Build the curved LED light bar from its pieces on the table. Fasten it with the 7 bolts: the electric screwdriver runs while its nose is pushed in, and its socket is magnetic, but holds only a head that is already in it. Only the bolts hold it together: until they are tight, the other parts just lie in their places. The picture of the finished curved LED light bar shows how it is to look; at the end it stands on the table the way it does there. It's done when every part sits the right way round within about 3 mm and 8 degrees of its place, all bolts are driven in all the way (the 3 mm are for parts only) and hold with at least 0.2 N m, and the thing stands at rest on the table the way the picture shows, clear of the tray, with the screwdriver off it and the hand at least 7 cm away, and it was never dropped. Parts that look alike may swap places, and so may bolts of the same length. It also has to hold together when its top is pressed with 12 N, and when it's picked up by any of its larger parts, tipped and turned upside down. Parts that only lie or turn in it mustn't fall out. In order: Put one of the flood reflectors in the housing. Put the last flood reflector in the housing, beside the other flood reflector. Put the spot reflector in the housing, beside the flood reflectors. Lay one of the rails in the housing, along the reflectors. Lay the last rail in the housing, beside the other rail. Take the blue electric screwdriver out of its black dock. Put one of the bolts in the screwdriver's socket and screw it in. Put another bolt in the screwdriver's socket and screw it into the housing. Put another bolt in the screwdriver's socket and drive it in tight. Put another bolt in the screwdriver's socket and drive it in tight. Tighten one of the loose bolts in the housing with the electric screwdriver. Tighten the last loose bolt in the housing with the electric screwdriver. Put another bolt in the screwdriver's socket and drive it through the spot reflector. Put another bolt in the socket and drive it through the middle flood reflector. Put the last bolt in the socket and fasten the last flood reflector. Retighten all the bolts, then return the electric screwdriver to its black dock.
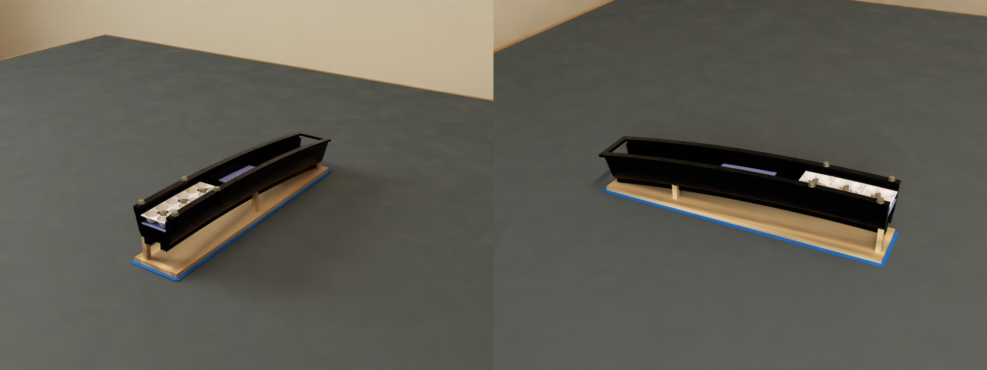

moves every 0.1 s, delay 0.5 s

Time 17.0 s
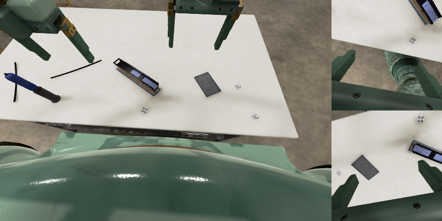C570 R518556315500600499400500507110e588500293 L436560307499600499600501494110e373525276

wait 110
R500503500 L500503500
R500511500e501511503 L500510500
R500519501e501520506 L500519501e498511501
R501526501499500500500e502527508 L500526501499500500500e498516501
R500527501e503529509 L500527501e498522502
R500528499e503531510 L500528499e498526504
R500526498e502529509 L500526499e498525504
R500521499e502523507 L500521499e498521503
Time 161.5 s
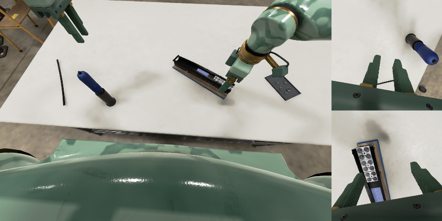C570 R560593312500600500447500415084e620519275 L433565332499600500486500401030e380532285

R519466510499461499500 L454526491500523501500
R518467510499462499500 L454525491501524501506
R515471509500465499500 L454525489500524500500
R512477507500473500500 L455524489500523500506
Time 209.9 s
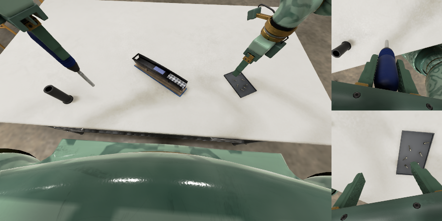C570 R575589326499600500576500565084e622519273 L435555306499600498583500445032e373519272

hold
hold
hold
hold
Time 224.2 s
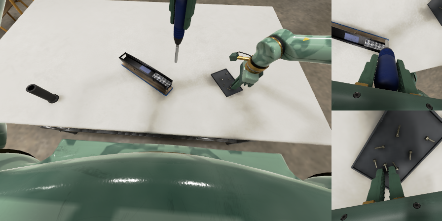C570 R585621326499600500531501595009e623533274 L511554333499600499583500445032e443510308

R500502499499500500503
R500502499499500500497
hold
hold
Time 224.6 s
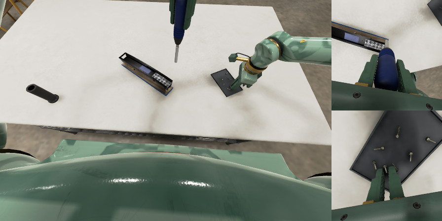C570 R584621326499600500531500595009e623533274 L511554333499600499583500445032e443511309

hold
R500499499500500499495
hold
hold
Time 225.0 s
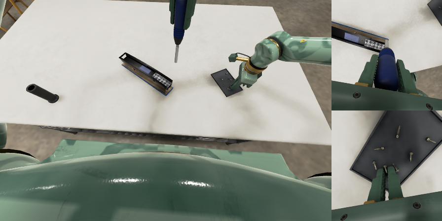C570 R584622326499600500531501595003e623533274 L511554333499600499583500445032e443511309

hold
hold
hold
hold
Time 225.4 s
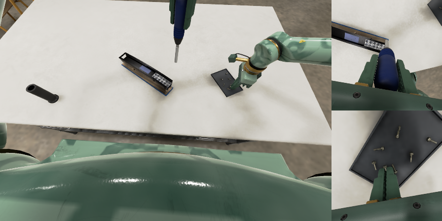C570 R584622326499600499531501595002e622533274 L511554333499600499583500445032e443510308

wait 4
R499497500
R499494500501500501500
R497491500501500502500
R491489501503501505500
R480487502506502510500
R468486502509503518500
R456485502513503526500
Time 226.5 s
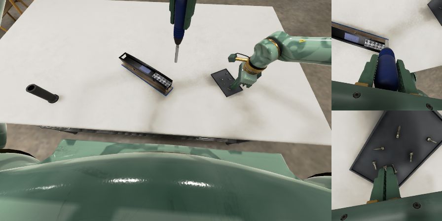C570 R584621326499600500531500595002e623533274 L511554333499600499583500445032e443510308

R447484504515504531500
R441482505517504535500
R439481505517504537500e506522484
R440479505517504538500
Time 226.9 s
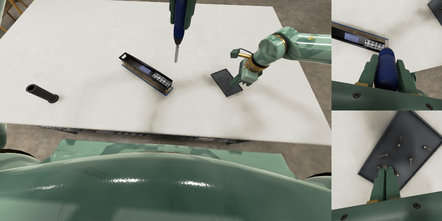C570 R576616327485599508534498594002e626533270 L511554333499600499583500445032e443510308

R444478505515503537500
R453481504513503532500
R460484504512503528500 L501499500
R461484503511502526500e483564485 L504498499
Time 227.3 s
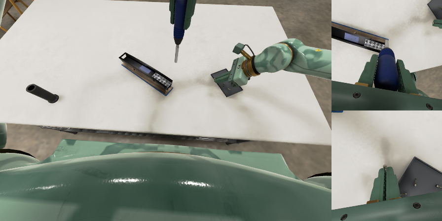C570 R550609330439572532542495591002e630542262 L511555333499600499583500445032e443511309

R460483502511502526500 L510498498
R468485502509502522500 L516498498
R485492501505502513500 L521499498
L522499497
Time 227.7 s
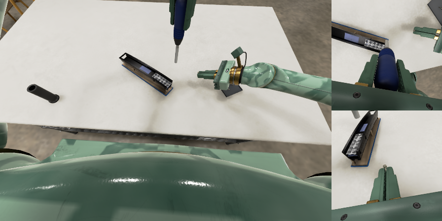C570 R531601332417533544546498589002e627558260 L511555334499600499583500445032e443511309

L519500498501500500500
L512501499
R499500499 L505500499
hold
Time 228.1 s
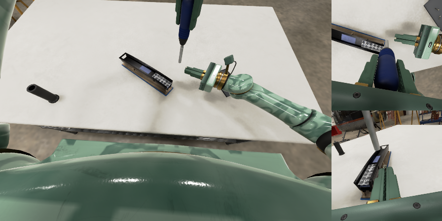C570 R521596332412508548548501588002e617582253 L517555333499600499583500445032e450511308

hold
hold
hold
hold
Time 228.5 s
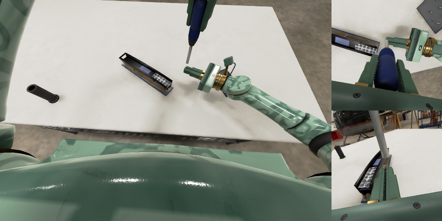C570 R521597332413507548548501588002e617583252 L523556333499600500583501445032e455511307

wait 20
L499500498
L497503497
L496505496
L497505496
L498504497
L499503498
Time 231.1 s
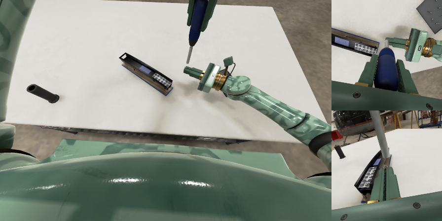C570 R521597332413507548548501588002e617583252 L522556333499600500583501445032e455511307

L499503500
L500502500
L500502500
L500502499
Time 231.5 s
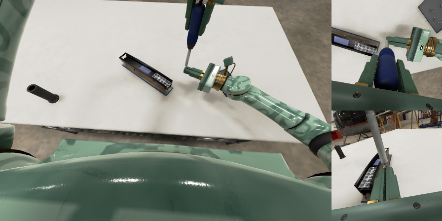C570 R521597332413507548548501588002e617583252 L521558331499600500583501445032e453512308

L499504499
L499506499
L500507499
R500496499501500501500 L500506500
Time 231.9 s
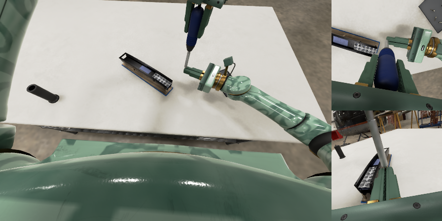C570 R521597332413508548548501588002e617582252 L521560332499600499583501445032e453513308

hold
hold
L500503499
R499497499
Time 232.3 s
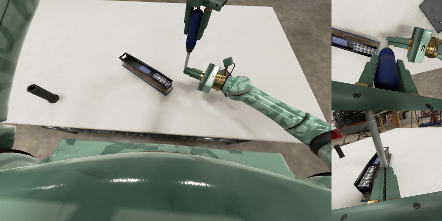C570 R521597332413509548548501588001e617582253 L521561332499600499584500445032e452514309

hold
hold
L500501499
L500499499
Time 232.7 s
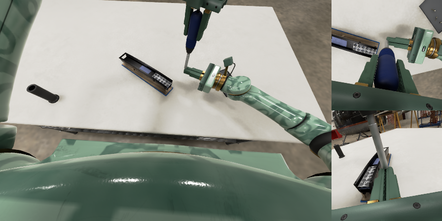C570 R521597332413508548548501588002e617582252 L521562332499600499584500445032e452514309

L500498499
L500498500500500500500
L500499500
hold
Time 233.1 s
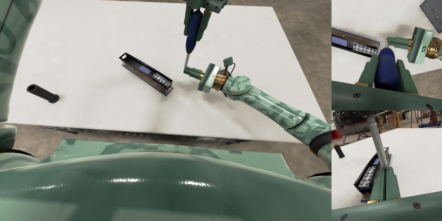C570 R521597332413508548548501588002e617582252 L521561332499600499584501445032e452514309

hold
hold
hold
hold
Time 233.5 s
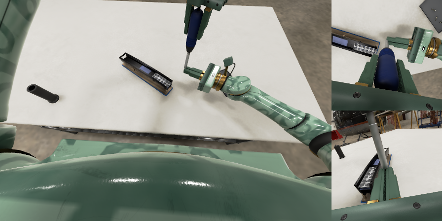C570 R521597332413508548548501588002e617582252 L521561332498600499584501445032e453514308

hold
L500499499
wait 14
R500499500500500500515
R500499500500500500508
hold
hold
R500500499500500500497 L500499499
R502499498 L499497499
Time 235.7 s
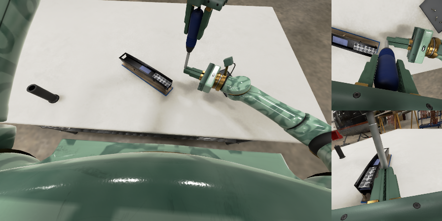C570 R521596332413507548548501588016e617583252 L521561332498600499584501445032e453514308

R505498496 L499495500
R513500496499500497500 L494494501
R523503496497500492503 L487495501
R532507499493499484500 L477500502
R540511501490498477500e528438514 L467506504e468509505
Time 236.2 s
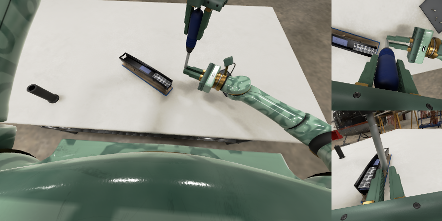C570 R521596332413508548548501588010e617582252 L521561332499600499584500445032e453514308

R548514504487498471500e520441512 L460513506
R553518507484499466500 L457517507
R556520509483499462500 L461517506
R559519511482498460500 L467516506
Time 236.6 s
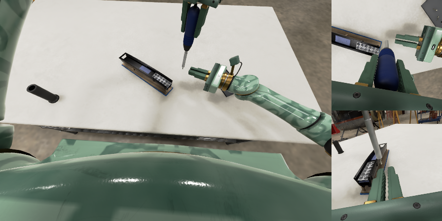C570 R529598331414520547548500588008e624571253 L516560332499600500584501445032e447513309

R561517510481498460500 L479511504
R561515508481498461500 L491504501
R556513506482497465500
R547511505484497470500
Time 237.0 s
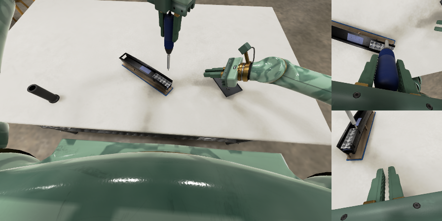C570 R550605334433565536545497589008e630551259 L499567335499600500584501445032e431519311

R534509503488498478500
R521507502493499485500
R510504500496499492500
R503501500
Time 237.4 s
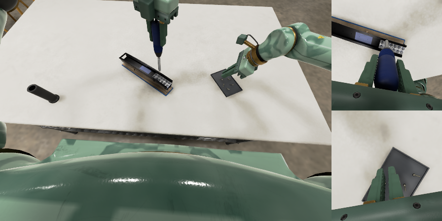C570 R577613338480598510539499592008e625542270 L494570336499600499583501445032e426522310

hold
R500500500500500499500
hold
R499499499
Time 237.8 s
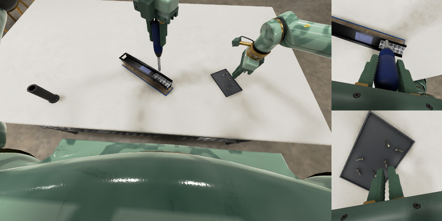C570 R585616338498600500538501593008e620539277 L494570337499600499584501445032e426522310

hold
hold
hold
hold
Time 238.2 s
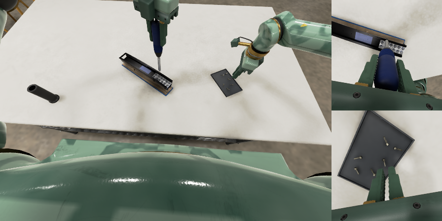C570 R586616339499600500538500593008e620539278 L494570337499600499584501445032e426522310

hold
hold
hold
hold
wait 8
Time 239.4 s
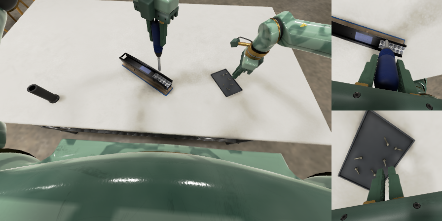C570 R585616338499600500538500593008e620539278 L494570337499600499584501445032e426522310

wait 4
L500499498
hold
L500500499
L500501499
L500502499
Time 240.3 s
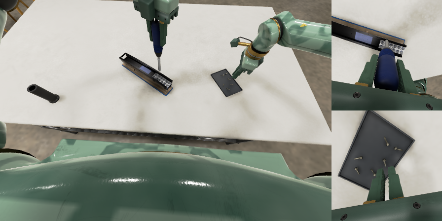C570 R585616338499600500538500593008e620539278 L494570336499600499584501445032e426522310

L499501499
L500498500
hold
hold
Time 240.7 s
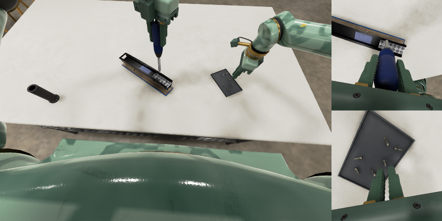C570 R585616338499600500538500593008e620539278 L494571336499600499584501445032e426522310

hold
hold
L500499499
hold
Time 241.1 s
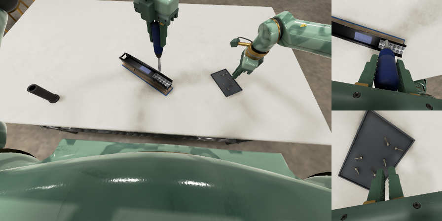C570 R585616338499600500538501593008e620539278 L494571336499600499584501445032e426522310

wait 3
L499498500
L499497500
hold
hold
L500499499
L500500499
